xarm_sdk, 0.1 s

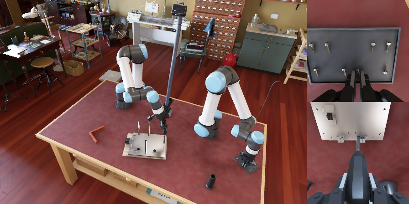R 358 128 210, -11 32 -94, -94 -34 0, 32. L 286 720 29, 0 0 -100, 57 82 0, 6. Camera 1371 488 1252, -72 -33 -61, -42 91 2
right.set_servo_cartesian([358.2, 127.8, 209.9, -179.8, 19.9, -70.1])
right.set_gripper_position(318)
left.set_servo_cartesian([285.7, 719.9, 29.5, 179.9, 0.1, 145.2])
left.set_gripper_position(61)

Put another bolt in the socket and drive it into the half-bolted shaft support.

right.set_servo_cartesian([358.2, 127.8, 204.9, -179.6, 19.9, -70.1])
right.set_gripper_position(222)
left.set_servo_cartesian([283.0, 721.8, 29.0, 179.9, 0.0, 145.2])
left.set_gripper_position(80)
